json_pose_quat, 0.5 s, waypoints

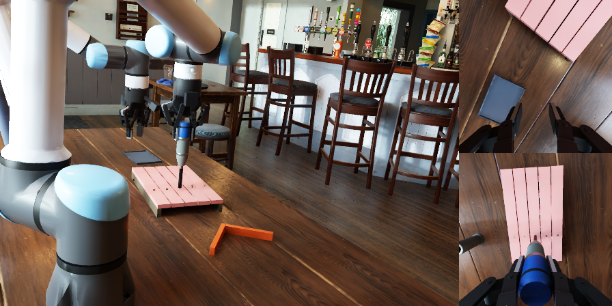R 404 -44 965, 0 1 -100, 98 -17 0, 35. L 380 279 890, 0 0 -100, -87 -49 0, 43. Camera -118 -1096 1239, 52 81 -27, 85 -52 10
{"right": {"position": [0.404, -0.044, 0.965], "rotation": [0.005, -0.766, -0.643, -0.004], "gripper": 0.035}, "left": {"position": [0.380, 0.279, 0.890], "rotation": [0.001, 0.863, -0.506, -0.001], "gripper": 0.043}}

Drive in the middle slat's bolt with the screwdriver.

{"right": {"position": [0.404, -0.044, 0.958], "rotation": [0.005, -0.766, -0.643, -0.007], "gripper": 0.000}}
